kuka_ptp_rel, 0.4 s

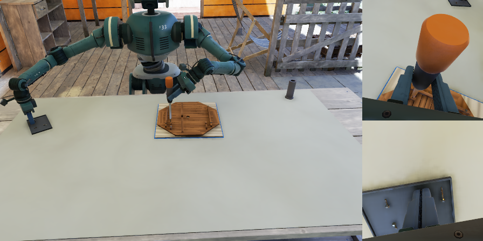R joints 26 70 -24 64 -108 85 -141, 397 -624 15, 0 0 -100, -83 -56 0, 2. L joints 50 45 -45 105 -83 66 -36, 478 87 179, 14 -79 -60, -98 -17 0, 29. Torso joints 332. Base. Camera 1610 95 793, -83 3 -55, 5 100 -1

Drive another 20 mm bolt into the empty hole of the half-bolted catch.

R: GRIP(0.0)
L: PTP_REL {A1 -0.32, A2 -0.03, A3 -0.09, A4 -0.12, A5 -0.13, A6 -0.23, A7 -0.31}
L: GRIP(0.1)
